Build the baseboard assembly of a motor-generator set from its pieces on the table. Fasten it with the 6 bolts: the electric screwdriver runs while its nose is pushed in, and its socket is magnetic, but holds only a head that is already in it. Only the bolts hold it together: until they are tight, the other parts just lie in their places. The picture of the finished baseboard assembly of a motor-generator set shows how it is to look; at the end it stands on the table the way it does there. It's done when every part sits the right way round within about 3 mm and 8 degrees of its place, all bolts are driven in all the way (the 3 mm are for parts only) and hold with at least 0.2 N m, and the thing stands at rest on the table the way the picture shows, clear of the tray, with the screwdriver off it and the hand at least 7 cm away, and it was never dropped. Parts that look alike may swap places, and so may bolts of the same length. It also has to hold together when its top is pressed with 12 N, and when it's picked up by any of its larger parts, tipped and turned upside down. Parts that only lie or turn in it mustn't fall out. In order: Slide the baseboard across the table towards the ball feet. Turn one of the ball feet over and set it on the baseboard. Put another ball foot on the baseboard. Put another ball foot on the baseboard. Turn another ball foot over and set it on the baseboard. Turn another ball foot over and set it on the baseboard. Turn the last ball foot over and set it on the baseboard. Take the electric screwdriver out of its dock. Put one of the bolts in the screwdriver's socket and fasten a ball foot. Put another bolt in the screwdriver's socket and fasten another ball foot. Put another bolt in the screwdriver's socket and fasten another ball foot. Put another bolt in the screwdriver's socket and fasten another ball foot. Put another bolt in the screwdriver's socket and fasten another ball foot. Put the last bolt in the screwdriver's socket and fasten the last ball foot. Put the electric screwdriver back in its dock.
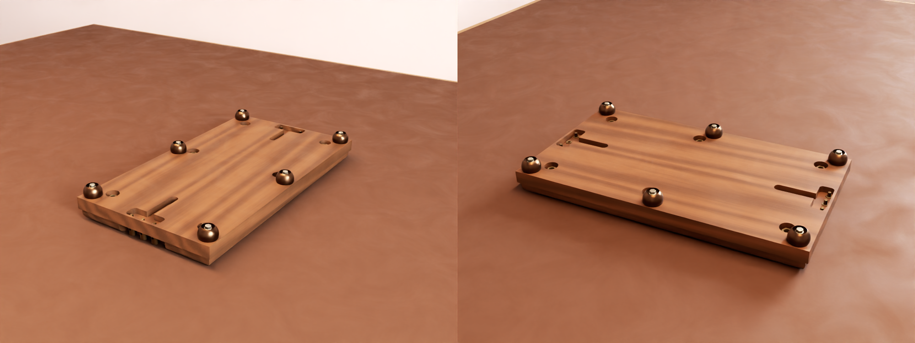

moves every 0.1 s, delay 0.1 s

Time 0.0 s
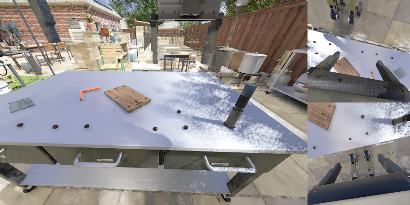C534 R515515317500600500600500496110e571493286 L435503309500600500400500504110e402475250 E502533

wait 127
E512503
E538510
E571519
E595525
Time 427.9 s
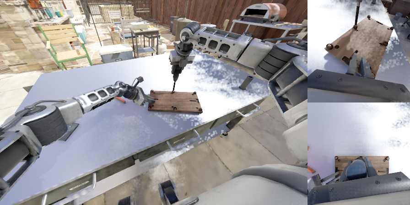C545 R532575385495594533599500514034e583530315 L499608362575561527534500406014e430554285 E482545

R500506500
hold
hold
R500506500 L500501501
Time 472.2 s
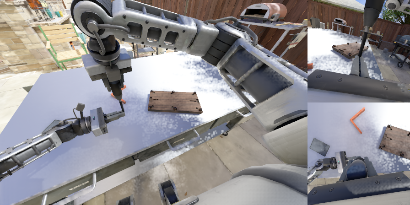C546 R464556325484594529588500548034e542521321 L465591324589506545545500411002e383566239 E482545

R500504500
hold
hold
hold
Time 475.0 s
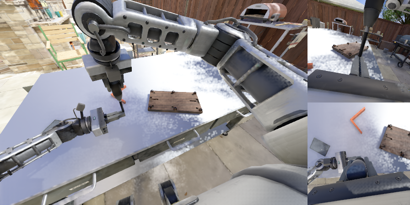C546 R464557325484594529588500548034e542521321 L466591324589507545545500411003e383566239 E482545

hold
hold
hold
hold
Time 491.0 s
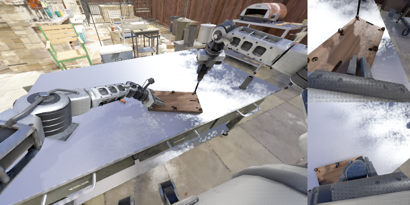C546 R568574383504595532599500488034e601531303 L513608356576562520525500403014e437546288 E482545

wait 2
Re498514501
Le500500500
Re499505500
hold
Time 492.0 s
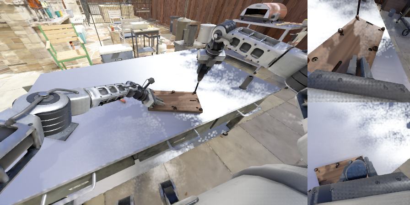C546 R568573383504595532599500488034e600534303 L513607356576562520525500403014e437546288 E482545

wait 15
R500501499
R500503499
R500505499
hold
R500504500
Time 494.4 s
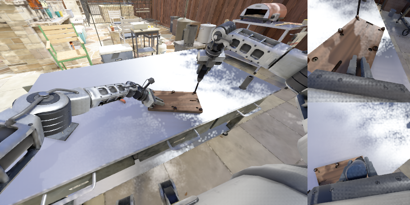C545 R568574383504594533599500488034e601534303 L513607356576562520525500403014e437546288 E482545

R500505500
R500506500
hold
hold
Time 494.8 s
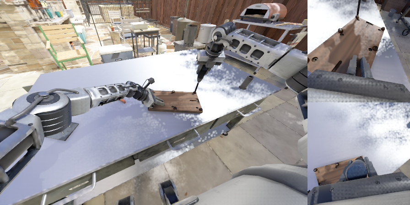C545 R568574383504594533599500488034e601534303 L513607356576562520525500403014e437546288 E482545

hold
hold
R500506500
hold
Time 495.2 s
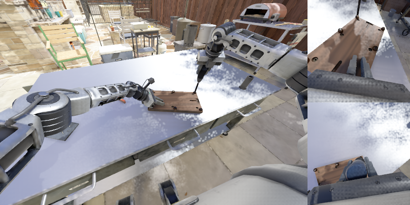C545 R568574383504594533599500488034e601534303 L513607356576562520525500403014e437546288 E482545

hold
hold
hold
hold
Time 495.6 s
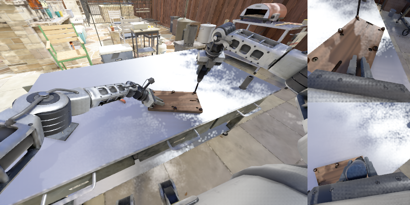C545 R568575383504594533599500488034e601534303 L513607356576562520525500403014e437546288 E482545

R500506500
hold
hold
hold
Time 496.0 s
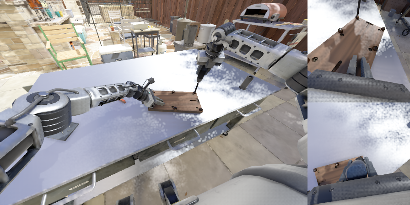C545 R568575383504594533599500488034e601534303 L513607356576562520525500403014e437546288 E482545

hold
R500506499
hold
hold
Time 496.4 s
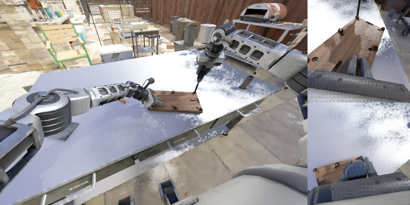C545 R568575383504594533599500488034e601535303 L513607356576562520525500403014e437546288 E482545

hold
R500506500
hold
hold
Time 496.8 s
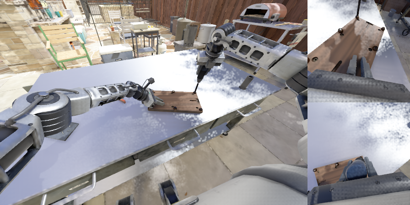C545 R568575383504594533599500488034e601535303 L513607356576562520525500403014e437546288 E482545

hold
hold
R500506500
hold
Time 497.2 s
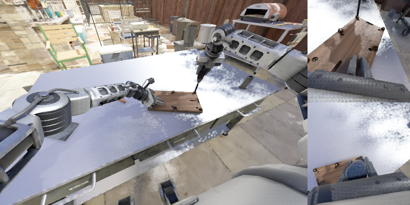C545 R568575383504594533599500488034e601535303 L513607356576562520525500403014e437546288 E482545

hold
hold
R500506499
hold
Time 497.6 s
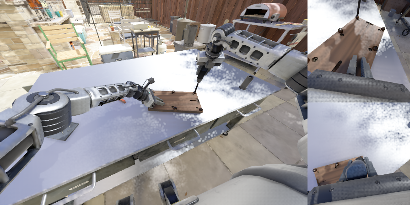C545 R568575383504594533599500488034e601535303 L513607356576562520525500403014e437546288 E482545

R500506500
hold
hold
hold
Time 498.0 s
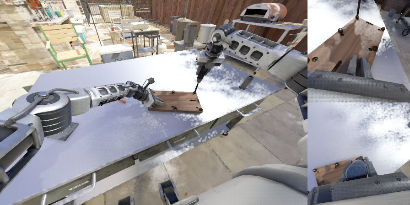C545 R568576383504594533599500488034e601535303 L513607356576562520525500403014e437546288 E482545

R500506500
hold
hold
hold
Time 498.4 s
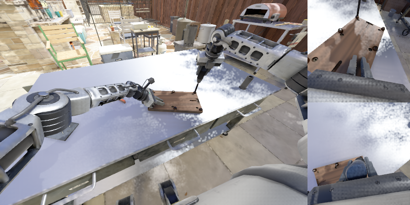C545 R568576383504594533599500488034e601535303 L513607356576562520525500403014e437546288 E482545

R500506499
hold
hold
R500506500
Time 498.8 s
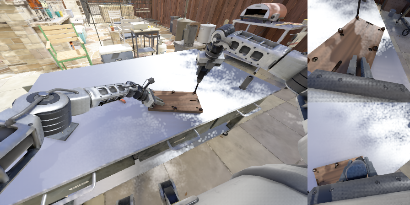C545 R568576383504594533599500488034e601535303 L513607356576562520525500403014e437546288 E482545

hold
Re496517501
hold
hold
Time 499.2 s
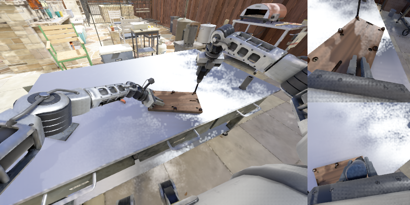C545 R568577383504594533599500488034e600540303 L513608356576562520525500403014e437547288 E482545

hold
hold
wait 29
R500504499 L500502501
R500503499 L500503501
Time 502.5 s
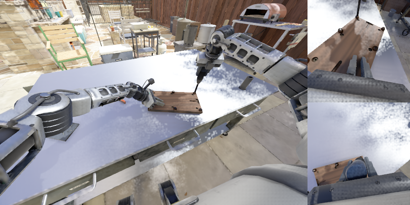C545 R568577383504594533599500488034e600540303 L513608356576562520525500403014e437547288 E482545

R500501499 L501504500
R500500500
R500497500
R500493500
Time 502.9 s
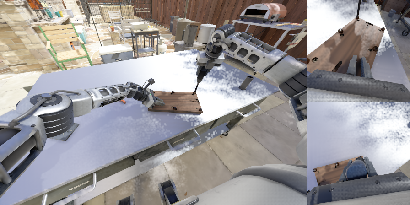C545 R568576383504594533599500488034e600539303 L513608356577561520525500403014e438547288 E482545

R500489499
R499487498
R499487500 L499499499
R499483500 L499492500
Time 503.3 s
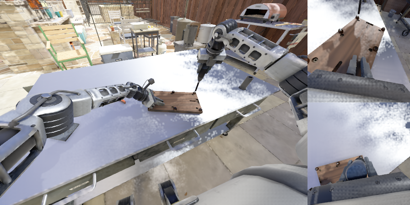C545 R567572382504595532599500488034e599538304 L513608356577561520525500403014e437547288 E482545

R499482500 L492485498499499502500
R500485500 L481482494497498504505
R500492500 L468486490495497505500
L460492484494497507503
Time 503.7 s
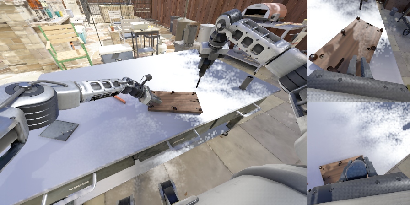C546 R567565382504595532599500488034e598536305 L505602354572566520528497404019e428537288 E482545

L456494482493496508500
L454493483493496508500
L453493484493496508500
L454495485493495508500e481472488
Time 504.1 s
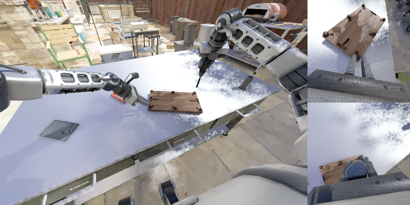C546 R567565382504595532599500488034e598536305 L484599347563576517535492407017e415524283 E482545

L454496486493495508500
L454496485493495509503
L454497484494495509500e477486484
L454499484495495509500e472496482
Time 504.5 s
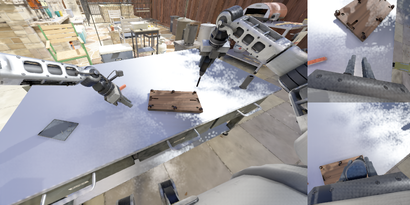C546 R567564382504595532599500488034e598536305 L464596340551585514544488411020e406514277 E482545

L454500484495494509500e473499481
L455499484494494509500e475500481
L456500484494494508500e477504481
L456504484495494508503e480505482
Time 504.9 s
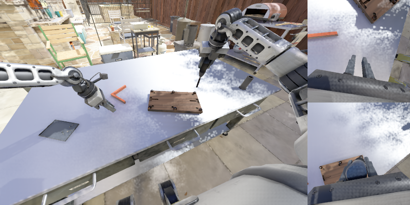C545 R567565382504595532599500488034e598536305 L444597333538592511554488417020e394515268 E482545

L455505484495494509500e482504482
L453503484495494509504e482504482
L453503483495494509500e483507481
L455504483495494509500
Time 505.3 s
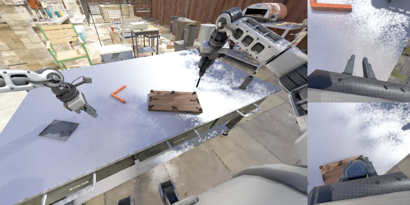C545 R567565382504595532599500488034e598536305 L423598326525597507563490423024e386517260 E482545

L456504484495494509500e488502484
L454505484496494509500e487506484
L453506484497494509506
L454505484497494509503e490506483
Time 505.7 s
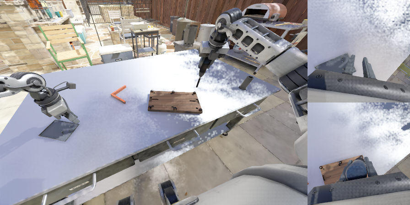C546 R567565382504595532599500488034e598536305 L403601319511599503571494430030e381519252 E482545

L460507485497494509500
L467512488498495507500
L478514493499497505500
L490515496
